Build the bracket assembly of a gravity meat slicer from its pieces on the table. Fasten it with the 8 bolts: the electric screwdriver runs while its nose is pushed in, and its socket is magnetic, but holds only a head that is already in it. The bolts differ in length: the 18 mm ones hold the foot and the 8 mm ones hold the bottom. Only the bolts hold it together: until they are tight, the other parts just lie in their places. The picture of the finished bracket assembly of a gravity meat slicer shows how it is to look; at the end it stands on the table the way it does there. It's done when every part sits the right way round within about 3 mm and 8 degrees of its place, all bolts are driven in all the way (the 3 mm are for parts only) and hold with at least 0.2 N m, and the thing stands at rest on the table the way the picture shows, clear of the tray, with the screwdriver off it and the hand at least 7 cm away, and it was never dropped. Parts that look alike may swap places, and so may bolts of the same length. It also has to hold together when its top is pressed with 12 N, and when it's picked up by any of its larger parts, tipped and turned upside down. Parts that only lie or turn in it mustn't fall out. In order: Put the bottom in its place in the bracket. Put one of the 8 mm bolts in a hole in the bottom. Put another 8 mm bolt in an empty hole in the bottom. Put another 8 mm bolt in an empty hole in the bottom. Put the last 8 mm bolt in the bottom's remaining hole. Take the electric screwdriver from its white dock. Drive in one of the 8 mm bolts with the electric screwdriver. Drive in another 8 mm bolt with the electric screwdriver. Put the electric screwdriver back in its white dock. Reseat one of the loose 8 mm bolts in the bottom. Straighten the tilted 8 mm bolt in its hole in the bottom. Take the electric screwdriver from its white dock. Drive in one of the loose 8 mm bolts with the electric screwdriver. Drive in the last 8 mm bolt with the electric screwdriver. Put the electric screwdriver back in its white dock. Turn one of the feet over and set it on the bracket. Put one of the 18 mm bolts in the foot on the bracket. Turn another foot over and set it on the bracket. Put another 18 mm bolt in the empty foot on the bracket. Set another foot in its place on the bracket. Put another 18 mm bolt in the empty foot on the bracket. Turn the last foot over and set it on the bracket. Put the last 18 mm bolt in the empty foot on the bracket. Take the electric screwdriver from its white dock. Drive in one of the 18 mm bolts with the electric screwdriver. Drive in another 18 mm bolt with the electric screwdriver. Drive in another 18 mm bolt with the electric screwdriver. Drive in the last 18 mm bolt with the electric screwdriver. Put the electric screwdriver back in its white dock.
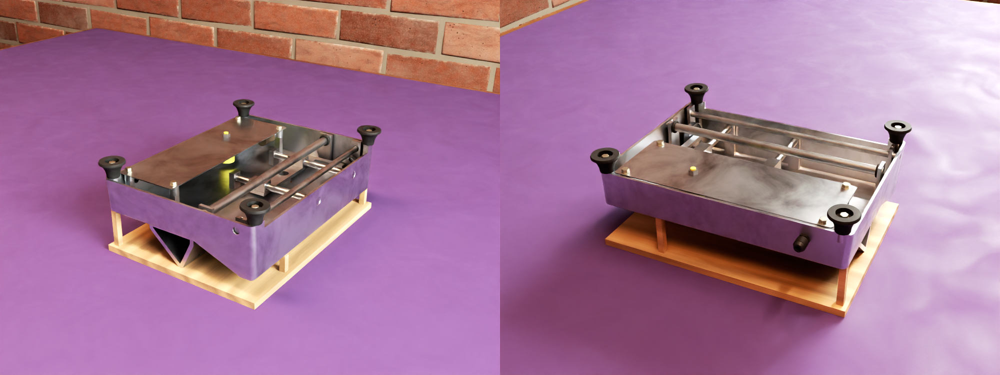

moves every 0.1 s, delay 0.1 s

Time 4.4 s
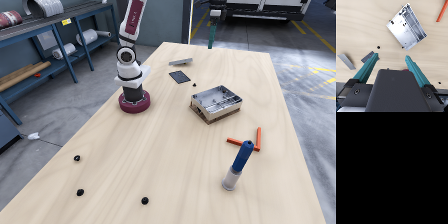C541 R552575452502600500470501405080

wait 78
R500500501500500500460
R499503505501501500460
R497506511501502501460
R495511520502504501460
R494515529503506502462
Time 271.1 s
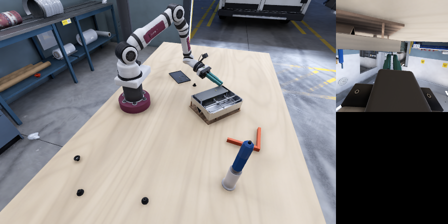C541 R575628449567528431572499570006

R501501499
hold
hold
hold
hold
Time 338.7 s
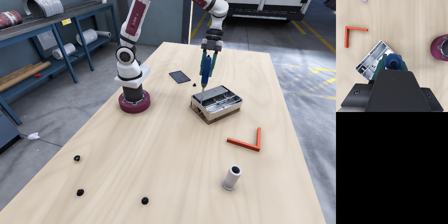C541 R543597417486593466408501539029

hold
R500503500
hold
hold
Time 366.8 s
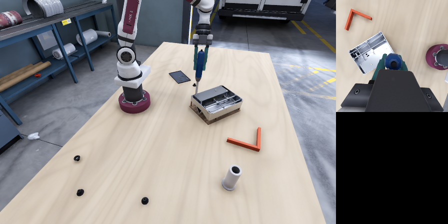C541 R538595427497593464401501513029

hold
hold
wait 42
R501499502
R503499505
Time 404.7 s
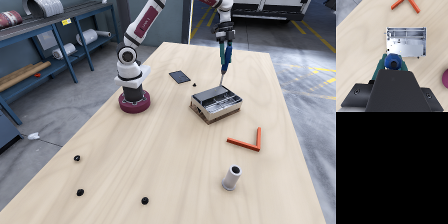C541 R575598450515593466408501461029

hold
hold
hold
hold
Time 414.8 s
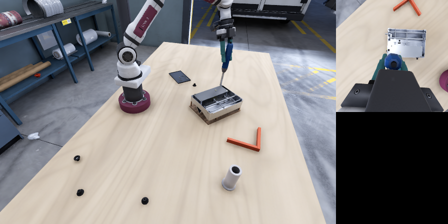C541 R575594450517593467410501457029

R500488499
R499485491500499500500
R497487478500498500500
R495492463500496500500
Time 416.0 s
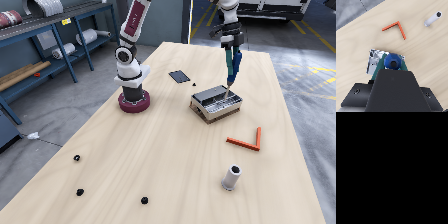C541 R569588400523593472421501439029

R492498444499494500500
R492497444499494500500
R491496445499493500500
R491496443499493500500
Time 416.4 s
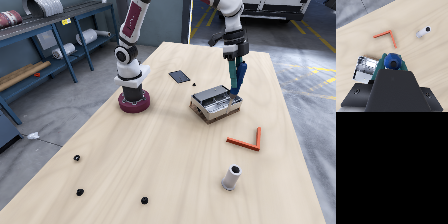C541 R566587380525593474426501432029

R492497442499493500500
R492498442499493500500
R493497443499493499500
R493497443498494499500
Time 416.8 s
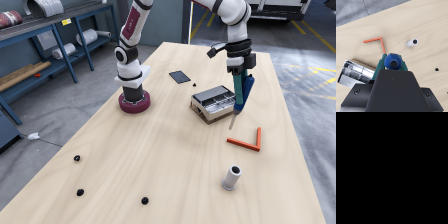C541 R562586356528593477434501425029

R494498442498494500500
R493498442499493500500
R492497443499493500500
R494500453499495499500
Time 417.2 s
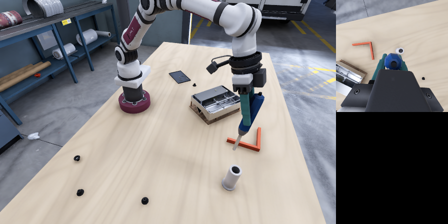C541 R558585330530593480443501418029

R496507466499496499500
R498511479
R500512490
R500511497
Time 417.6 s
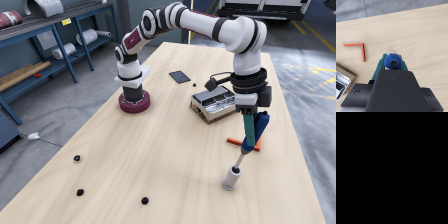C541 R557589320531593480446501416029

R500509501
R499505501
R500503501
R500503501
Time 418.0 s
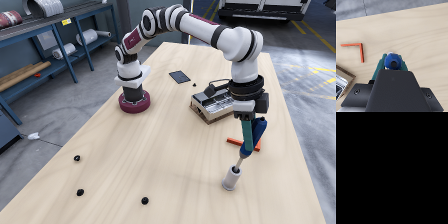C541 R557592320531593480446500416029

R501503501
hold
R500500500
hold
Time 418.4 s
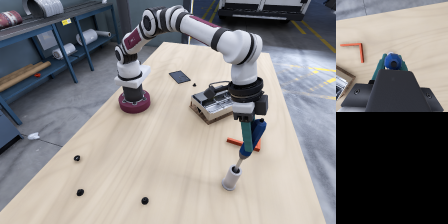C541 R557594320531593480446501416029

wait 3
R499502499
R499505499
R499507500
R500507500
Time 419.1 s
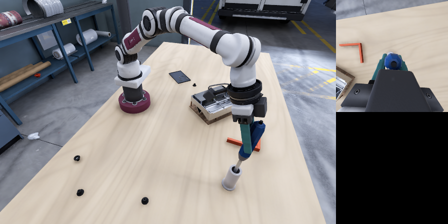C541 R557595320531593480446501416029

R500507500
R500507500
R500508500
R500508500
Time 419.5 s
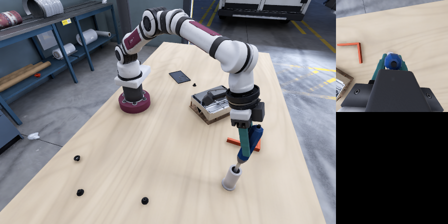C541 R557599320531593480446500416029

R500510500
R500511501
R500513500
R499514500
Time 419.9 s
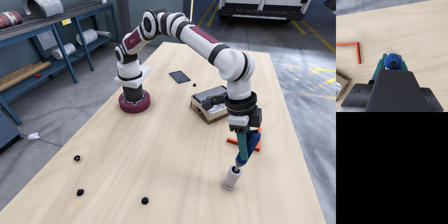C541 R557603320531593480446501416029

R499514500
R500512500
R500510500
R500509501
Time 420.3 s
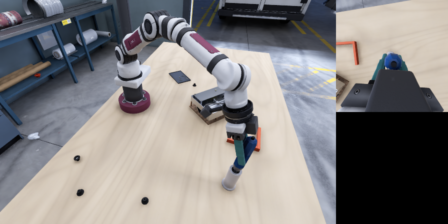C541 R557609320531593480446500416029

R500507501
R500505500
R499503500
R499501500
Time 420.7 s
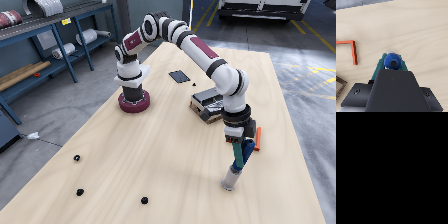C541 R557613320531593480446501416029

R500500500
hold
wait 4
R500500500
R500501500
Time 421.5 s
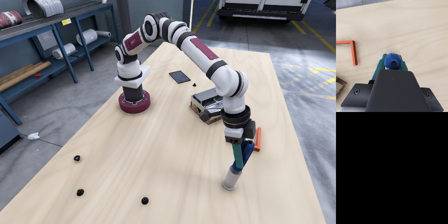C541 R557613320531593480446501416029

R500502500
R500502500
R500502500
hold
R500501500
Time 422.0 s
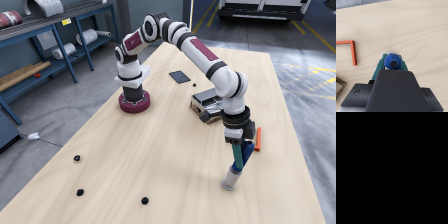C541 R557614320531593480446501416029

hold
R500500500
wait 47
R500501500500500500521
hold
hold
hold
hold
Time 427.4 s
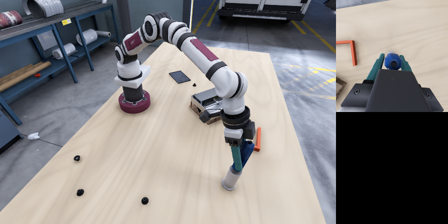C541 R557614320531593480446501416050

hold
R499499500500500500508
R498495500
R496490501
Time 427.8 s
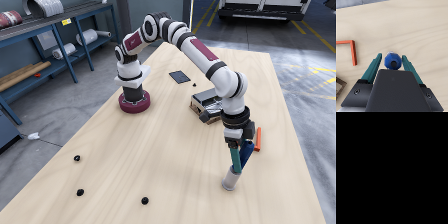C541 R557614320531593480446501416058

R494484503
R493477505
R491468507
R489461509
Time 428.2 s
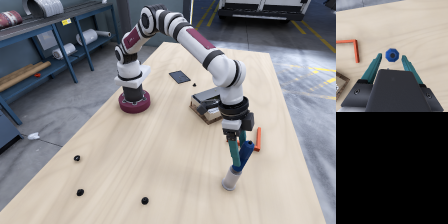C541 R554606321532593480445501416058

R487456510
R487460513500498502460
R489476522500495508460
R492495531500493514460
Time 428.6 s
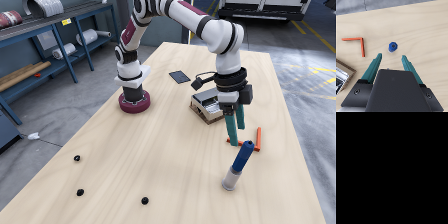C541 R549589326530593480447499415058

R493509536500491517466
R494515538500490518500
R495515538499490518500
R495515538499490518500
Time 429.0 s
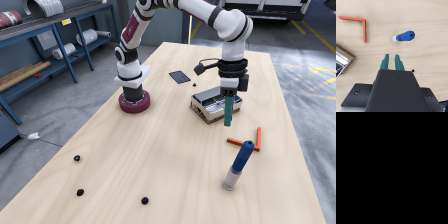C541 R546592341510598482460487409017

R494515539500490518500
R494515539500490519500
R495516538500490519500
R495517538500490518500
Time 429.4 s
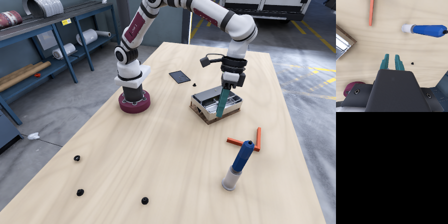C541 R544599357488597480478477405017

R495516538500490518500
R494514538500490518500
R494514538500490518500
R495516539500490518500
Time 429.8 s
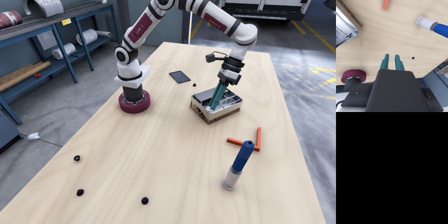C541 R541605373467591475498473404017

R496516540500490518500
R495514540500490518500
R495514539500490518500
R495514538500491518500
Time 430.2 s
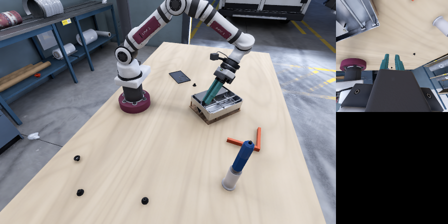C541 R539611389449580468520474405017

R496513537500491518500
R497512537500490518500
R497511538500490518500
R496511538499491517500
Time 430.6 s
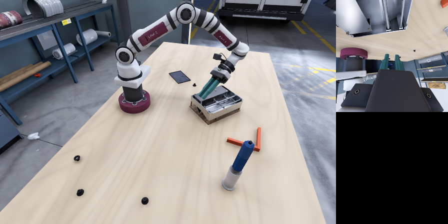C541 R537616407434562457541482411017

R496512538499491517500
R497512536500491517500
R497512532500491516500
R497511528500492514500
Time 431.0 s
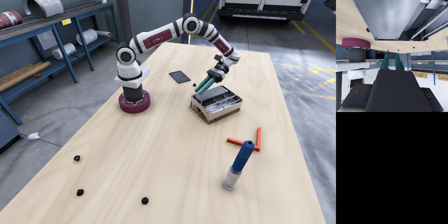C541 R536620420428547448554491417017

R498510523500494511500
R499509517500496508500
R499510510500498505500
R499510505
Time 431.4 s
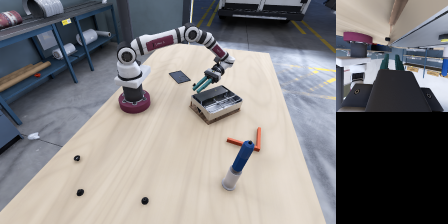C541 R535625429427535441562500422017

R500508502
R500506501
R500504500
R500503499
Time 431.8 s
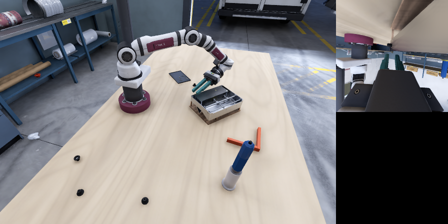C541 R535628430426534442562500422017

R501503500
hold
R500502499
hold
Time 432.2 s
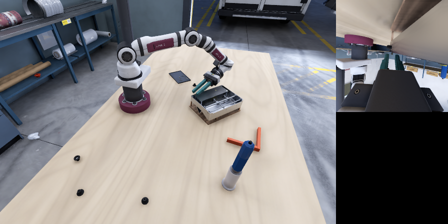C541 R535629430426535442562500422017

hold
hold
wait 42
R501501500
hold
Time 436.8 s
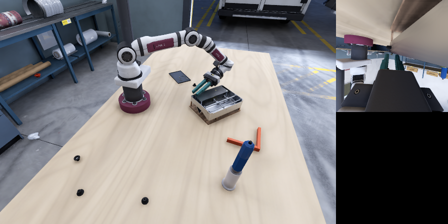C541 R535629429426535442562500422017

R501501500
R501501500
R501501500
hold
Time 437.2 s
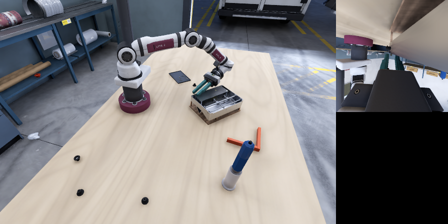C541 R536629429427535442562500422017

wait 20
R501500500
R501500499
hold
R501499499
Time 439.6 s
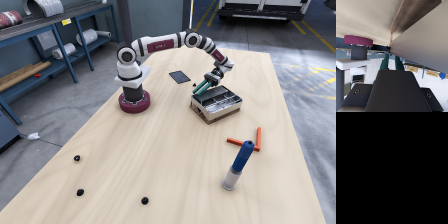C541 R536629429426535442562500422017

R501499499
hold
R500500499
R501499499
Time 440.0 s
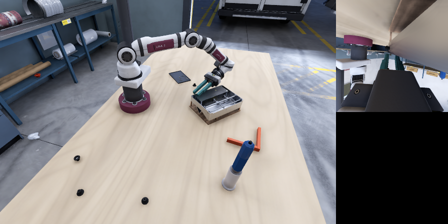C541 R536629429426535442562500422017

hold
hold
R500500500
hold
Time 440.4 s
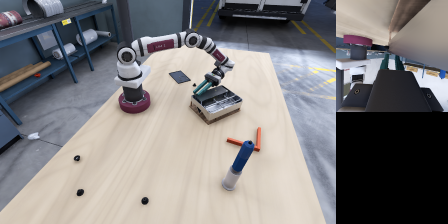C541 R536629429427535442562500422017

hold
R498500502
R498500503
R498500503
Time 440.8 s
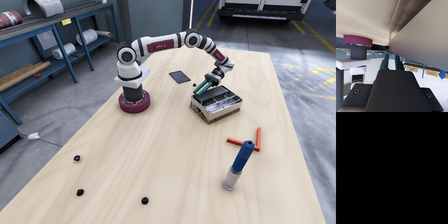C541 R536629429426535442562500422017

hold
hold
hold
hold
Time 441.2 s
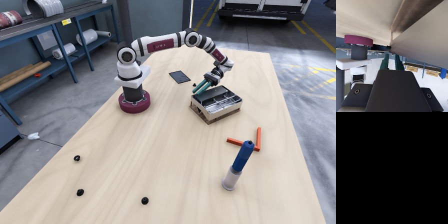C541 R536629430427535442562500422017

hold
hold
hold
hold
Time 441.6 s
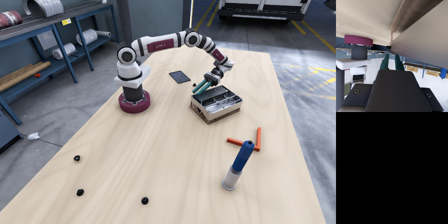C541 R536629430426535442562500422017

hold
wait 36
R500499500
R500493500501499500500
R500488500502498499500
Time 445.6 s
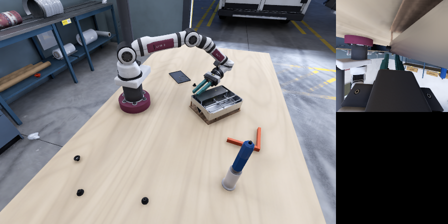C541 R536629430426535442562500422017

R500491500506497497500
R500496499509496494500
R500499499512494491500
R501499499514493490500
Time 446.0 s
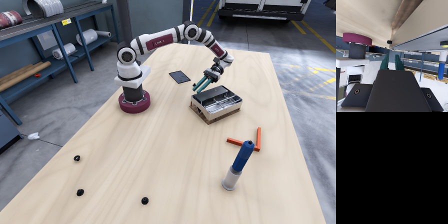C541 R536626429432545442566504425017

R501499500516492489500
R501499500516492489483
R501499500516493489500
R501498500515493490500
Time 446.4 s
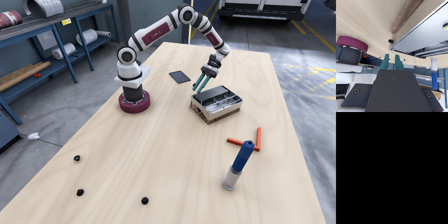C541 R536626429445564446574508434017

R502498500515492490500
R502498500515492489500
R501498501516492489500
R501497501516492490500
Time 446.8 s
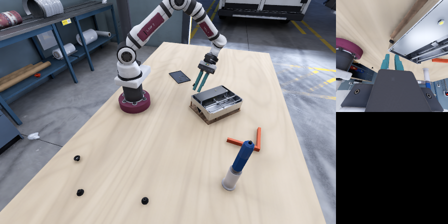C541 R537625429464584460583509445000

R501497501515492490500
R501497502515493490500
R501496502515493490500
R501496502515493490500
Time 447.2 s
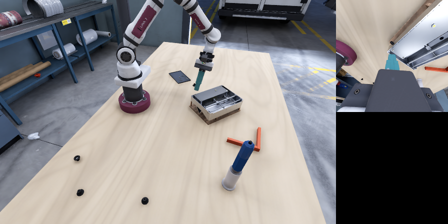C541 R537624430479594474589508456000

R501496502514493490500
R501497502511494492500
R501497501508496494500
R501498501507497496500
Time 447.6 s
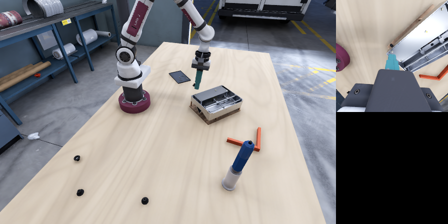C541 R537622431494600492594503466000

R501499500505498497500
R500500500503498498500
R499500500502499499500
R500501500
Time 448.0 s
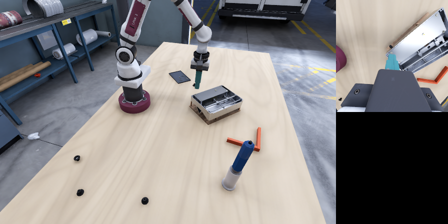C541 R538622431499600499595500470000

R500502500
R500502500
R500502500
R500502501
